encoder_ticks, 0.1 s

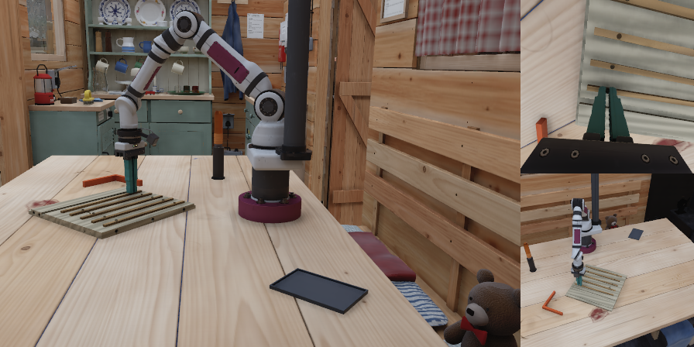R joints 22 43 101 -10 41 3, 384 -154 794, 0 0 -100, 59 81 0, 5. Camera 188 1221 1149, -13 -97 -22, -99 12 2
2298,2540,3201,1929,2518,2087,5

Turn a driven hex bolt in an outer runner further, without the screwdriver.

2299,2555,3200,1943,2501,2036,0
